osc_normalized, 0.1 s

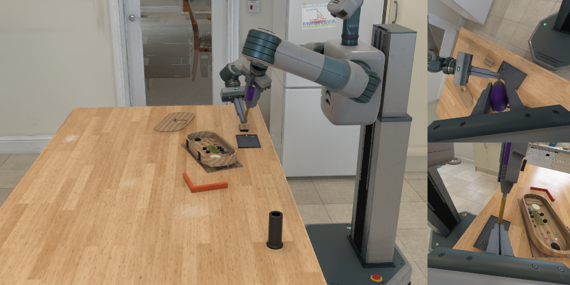R 446 -143 850, -19 76 -63, 97 25 0, 2. L 426 -71 958, 10 -50 -86, -57 68 -46, 34. Base. Camera 646 1947 1562, -3 -93 -36, -100 4 -1

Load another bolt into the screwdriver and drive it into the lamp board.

[0.000, -0.003, -0.003, 0.000, 0.000, 0.000, 0.95, 0.000, 0.000, 0.000, 0.000, 0.000, 0.000, 0.62, 0.000, 0.000, 0.000]
